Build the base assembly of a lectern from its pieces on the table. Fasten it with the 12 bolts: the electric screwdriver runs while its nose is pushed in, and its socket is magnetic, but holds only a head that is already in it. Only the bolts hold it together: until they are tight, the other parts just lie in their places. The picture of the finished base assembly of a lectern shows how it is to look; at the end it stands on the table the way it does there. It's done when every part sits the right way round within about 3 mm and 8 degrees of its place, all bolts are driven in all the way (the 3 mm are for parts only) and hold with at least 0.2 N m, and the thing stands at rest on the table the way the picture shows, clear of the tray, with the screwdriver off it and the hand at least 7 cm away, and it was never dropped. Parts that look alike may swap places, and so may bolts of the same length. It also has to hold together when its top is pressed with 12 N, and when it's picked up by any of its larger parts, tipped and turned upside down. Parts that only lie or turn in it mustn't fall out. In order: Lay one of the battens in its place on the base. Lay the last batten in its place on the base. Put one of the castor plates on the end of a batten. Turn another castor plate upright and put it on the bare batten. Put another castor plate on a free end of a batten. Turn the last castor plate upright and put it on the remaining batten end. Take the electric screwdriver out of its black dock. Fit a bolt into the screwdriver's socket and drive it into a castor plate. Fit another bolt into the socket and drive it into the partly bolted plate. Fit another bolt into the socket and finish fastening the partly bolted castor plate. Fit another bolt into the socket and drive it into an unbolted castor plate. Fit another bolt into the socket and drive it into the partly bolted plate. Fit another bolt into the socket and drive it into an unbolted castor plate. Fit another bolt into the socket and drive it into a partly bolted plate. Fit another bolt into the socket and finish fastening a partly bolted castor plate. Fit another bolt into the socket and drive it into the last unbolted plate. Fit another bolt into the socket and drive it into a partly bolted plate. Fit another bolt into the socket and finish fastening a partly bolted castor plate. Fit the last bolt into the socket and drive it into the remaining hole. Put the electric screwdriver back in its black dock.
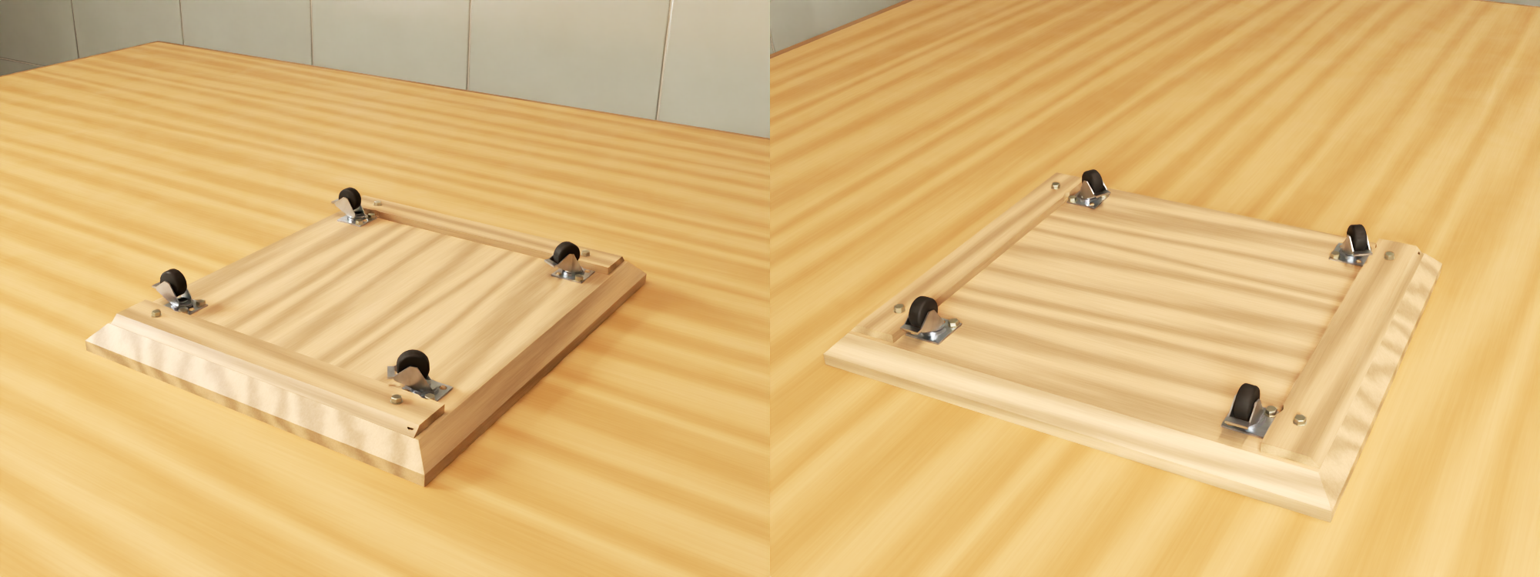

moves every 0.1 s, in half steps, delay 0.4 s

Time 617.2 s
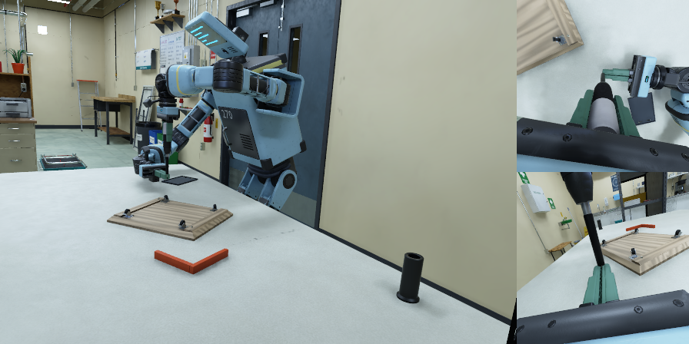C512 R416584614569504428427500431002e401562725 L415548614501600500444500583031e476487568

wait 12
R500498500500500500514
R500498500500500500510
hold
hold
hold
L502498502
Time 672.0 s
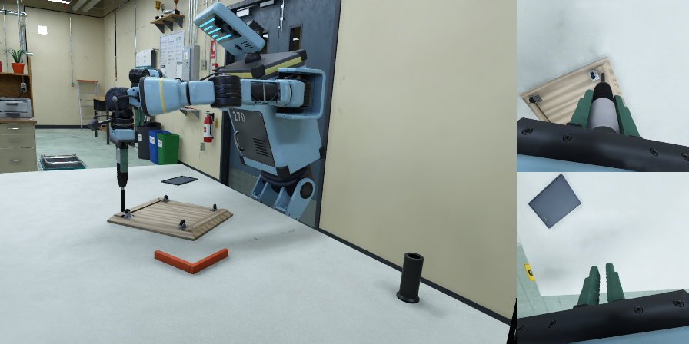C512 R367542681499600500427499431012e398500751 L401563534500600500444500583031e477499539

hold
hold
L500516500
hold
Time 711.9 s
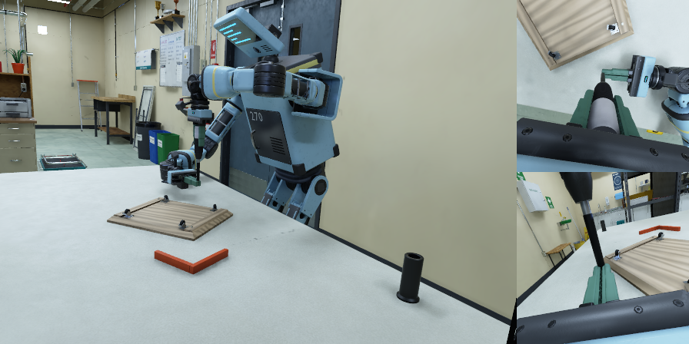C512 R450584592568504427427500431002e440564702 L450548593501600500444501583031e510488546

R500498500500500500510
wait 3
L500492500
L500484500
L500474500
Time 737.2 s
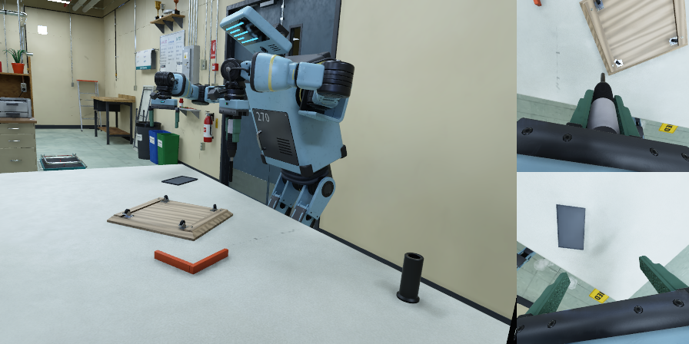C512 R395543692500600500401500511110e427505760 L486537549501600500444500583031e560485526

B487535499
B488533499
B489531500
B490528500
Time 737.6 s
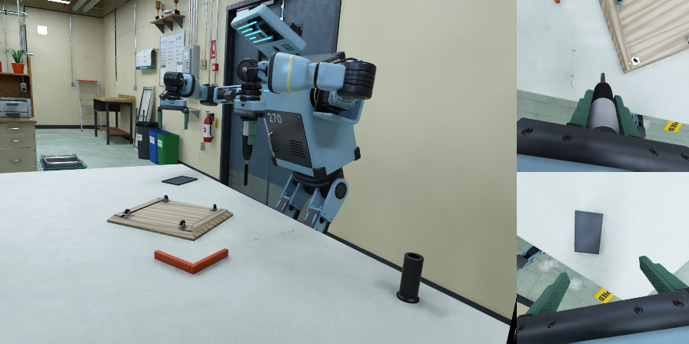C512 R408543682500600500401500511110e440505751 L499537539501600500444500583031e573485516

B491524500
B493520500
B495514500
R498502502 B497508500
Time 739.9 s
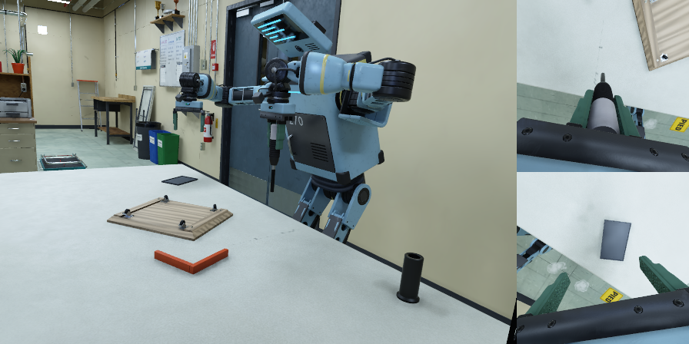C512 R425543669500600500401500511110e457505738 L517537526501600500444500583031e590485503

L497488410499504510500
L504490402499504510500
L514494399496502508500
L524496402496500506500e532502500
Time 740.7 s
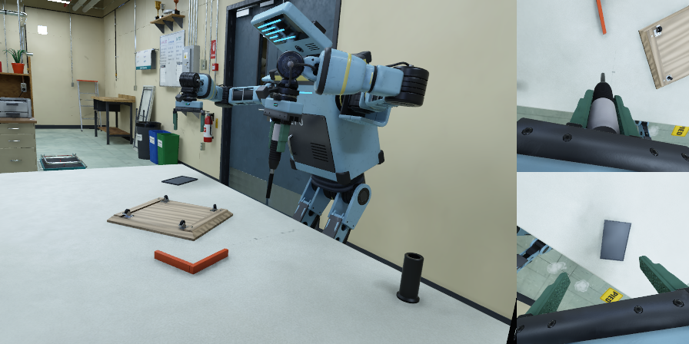C512 R425543669500600500401500511110e457505738 L518534494489599499448495585031e600488503

L567508420498498498500
L572508426498498496500
L580508431
L584502435500498496500
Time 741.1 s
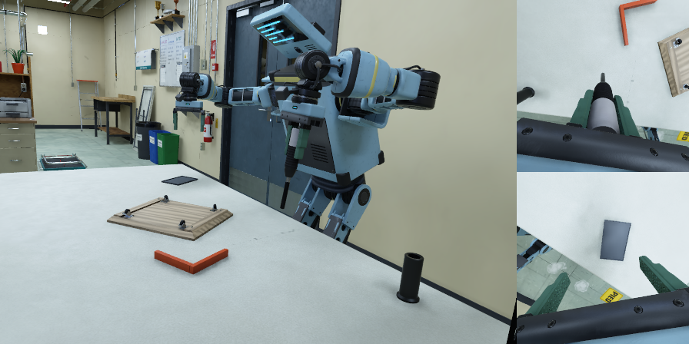C512 R425543669500600500401500511110e457506738 L530535474488599498448496585031e608490503

L588502439500496494500
L593504444500498494500e529498508
L595506450500498494500
L597506454502498494500
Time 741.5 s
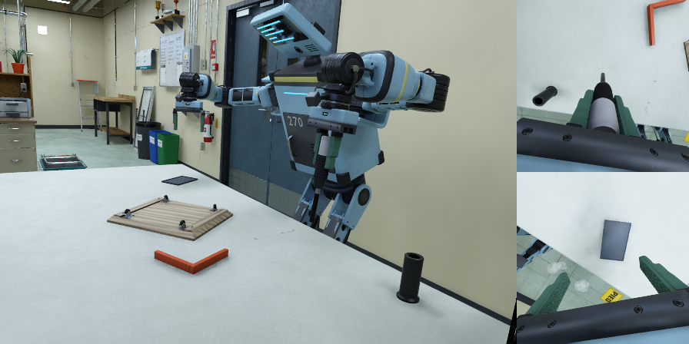C512 R425543669500600500401500511110e457506738 L547537459490599497447497585031e615491505

L602510460504498492500
L598502466502498494500
L591504475502500494500
L575502481502500494500
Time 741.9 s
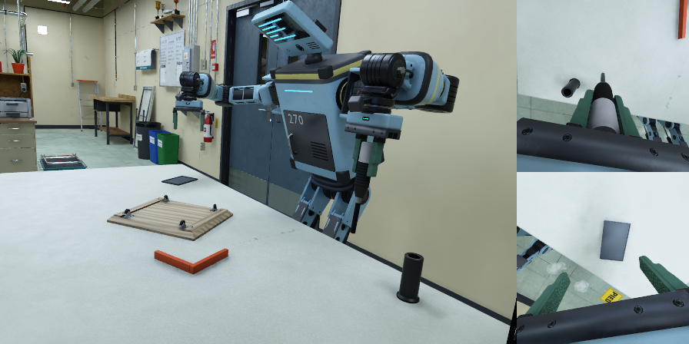C512 R426544669500600500401500511110e457504738 L568539447495600498445499584031e621492507

L551500487502498496500
L530498492502500498500
L514498497
hold
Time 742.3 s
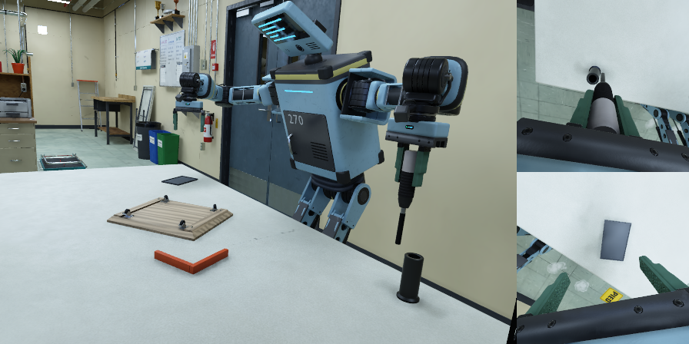C512 R426543669500600500401500511110e457504738 L587540441499600500445500583031e626493508

hold
hold
hold
hold
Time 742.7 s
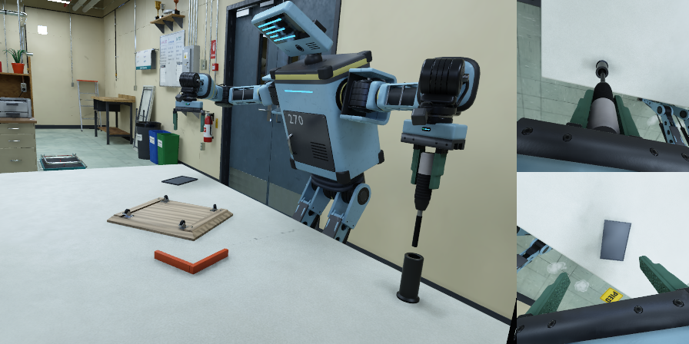C512 R425543669500600500401500511110e457504738 L591540440500600501445499583031e627493509

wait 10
L500504500
L500514500
L502530498
L502544498
L500554498
L500558500
L500558500
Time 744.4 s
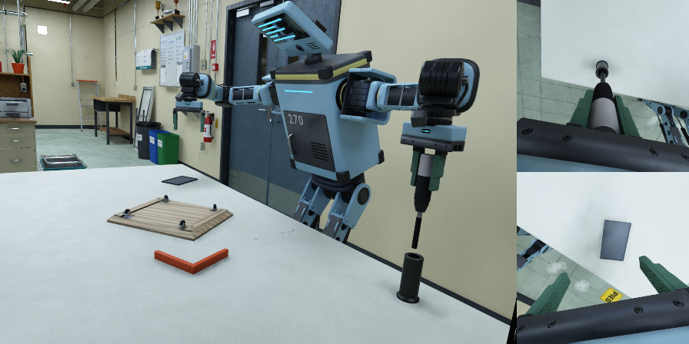C512 R425543669500600500401500511110e457504738 L591542440500600501445499583031e627493509

L500556500
L500548502
L500538502
L500530502
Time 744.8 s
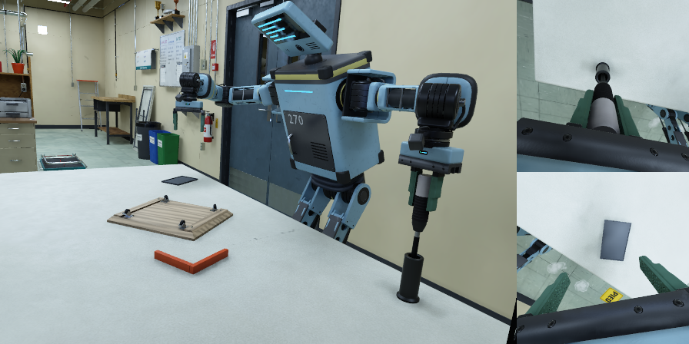C512 R425543669500600500401500511110e457504738 L592555440500600501445499583031e627496508

L500524502
L500514502
L498508500
hold
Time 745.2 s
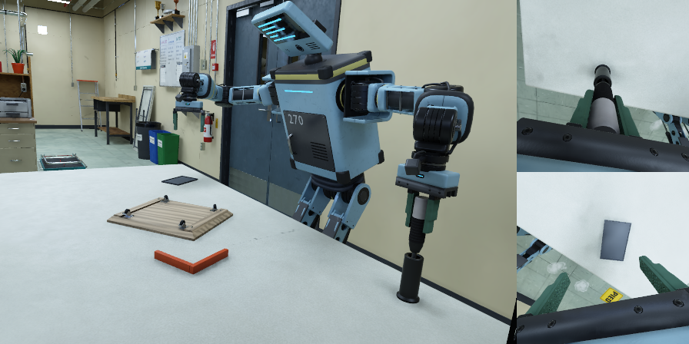C512 R425543669500600500401500511110e457504738 L592565440500600501445499583031e626498508

L498500500
hold
hold
hold
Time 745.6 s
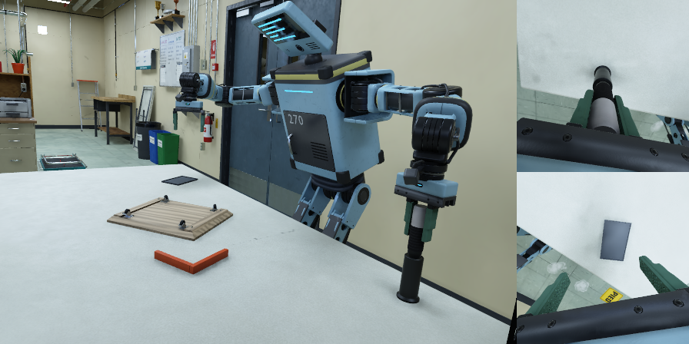C512 R426543669500600500401500511110e457504738 L592568440500600501444499583031e625498508

L498500500500500500531
hold
hold
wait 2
L500490500
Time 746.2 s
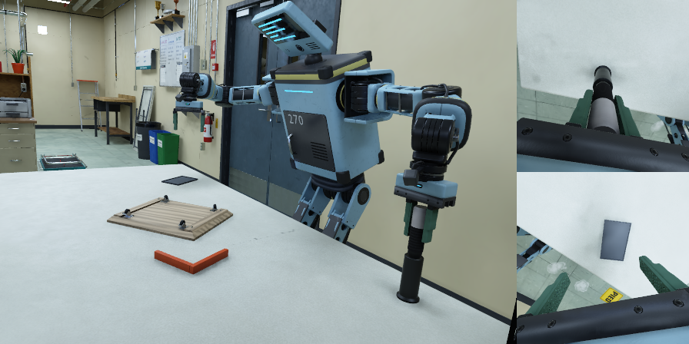C512 R425543670500600500401500511110e457504738 L591568440501600501445500583047e625498508

L500478500
L498462500
L498450500
L500442500
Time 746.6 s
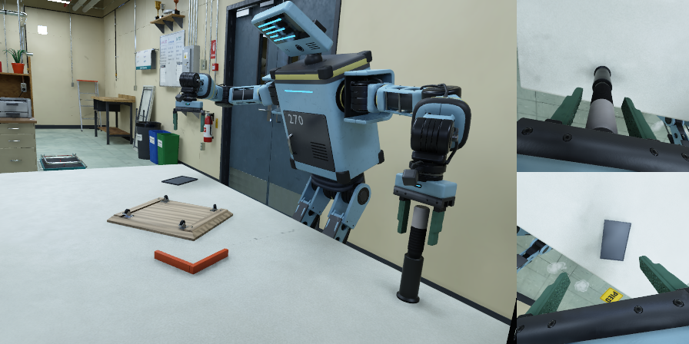C512 R425543670500600500401500511110e457504738 L591568440500600501445500583062e625498508

L500440500
L500444500
L502450500
L502462502
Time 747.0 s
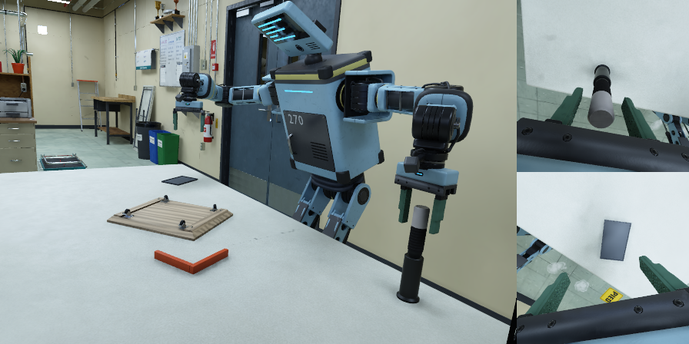C512 R425543670500600500401500511110e457504738 L591559440500600501445500583062e627496508

L500476502
L500490500
L500496500
L500500500
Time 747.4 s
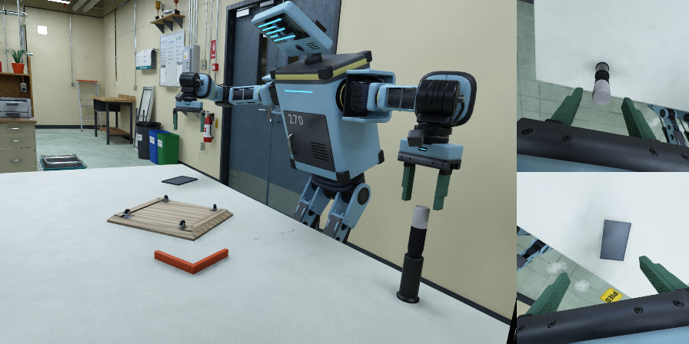C512 R425543670500600500401500511110e457504738 L591547440500600501445500583062e627494509

hold
hold
hold
hold
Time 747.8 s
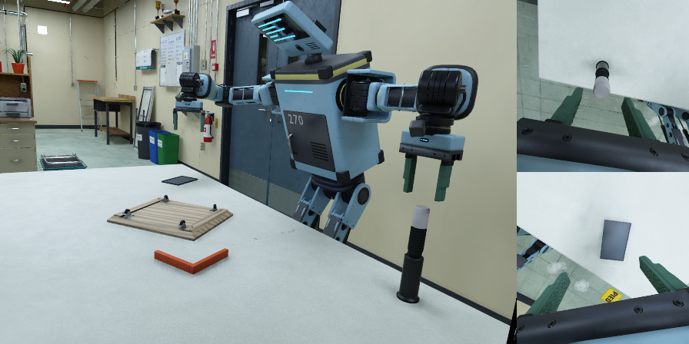C512 R425543670500600500401500511110e457504738 L591545440500600501445500583062e627494509

hold
hold
hold
hold
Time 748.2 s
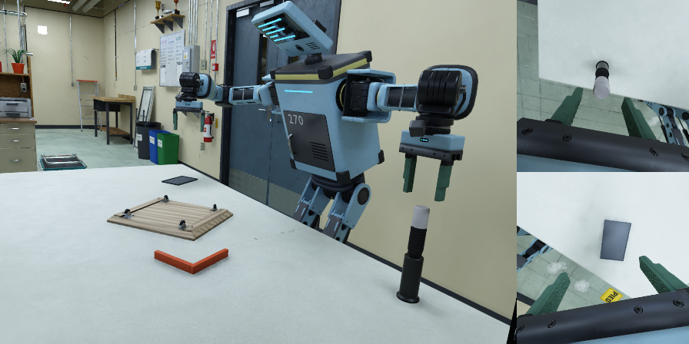C512 R425543670500600500401500511110e457504738 L591545440500600501445500583062e627494509

hold
hold
hold
hold
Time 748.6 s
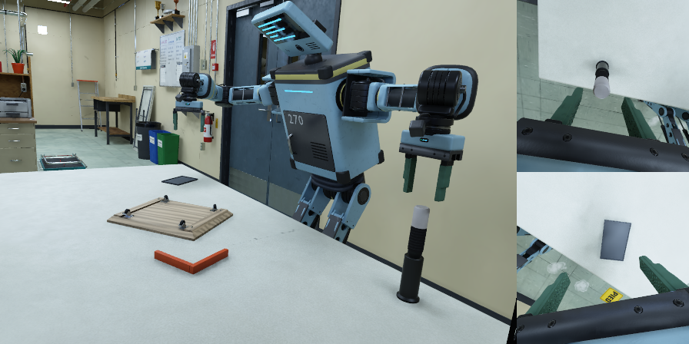C512 R425543670500600500401500511110e457504738 L591545440500600501445500583062e627494509

done
